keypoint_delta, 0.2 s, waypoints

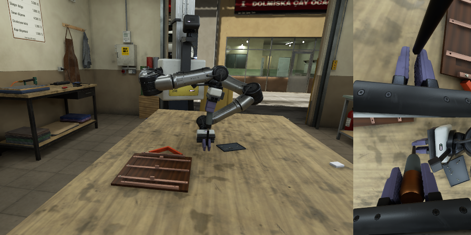R 165 201 966, -20 98 0, 2 1 100, 30. L 166 408 977, 0 49 -87, -100 0 0, 13. Base. Camera 1235, 1 25 97, 100 -2 0

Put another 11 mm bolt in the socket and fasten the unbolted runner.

R500500499500500532499499472 L500500501504500500495500500 B500500500
